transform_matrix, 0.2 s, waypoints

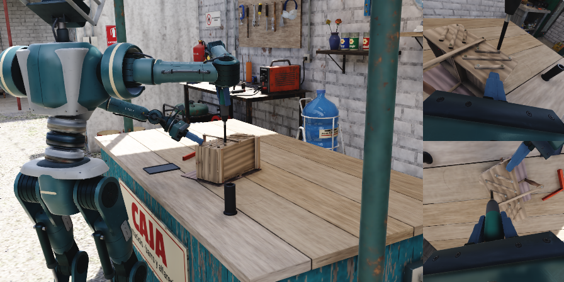R 433 -418 331, 14 -10 -99, 58 81 0, 32. L 421 -312 169, 12 -87 -47, -99 -13 -1, 0. Base. Camera -1197 -972 599, 91 34 -24, 35 -94 -3
right matrix: -0.802 0.581 0.138 0.433 0.573 0.814 -0.096 -0.418 -0.168 0.002 -0.986 0.331; gripper: 0.032
left matrix: 0.057 -0.991 0.121 0.421 -0.466 -0.134 -0.875 -0.312 0.883 -0.006 -0.469 0.169; gripper: 0.000
base: 0.000 0.000 0.000

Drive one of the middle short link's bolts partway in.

right matrix: -0.803 0.581 0.136 0.434 0.573 0.814 -0.098 -0.419 -0.168 -0.001 -0.986 0.326; gripper: 0.000
left matrix: 0.054 -0.992 0.113 0.421 -0.469 -0.125 -0.874 -0.312 0.882 -0.006 -0.472 0.169
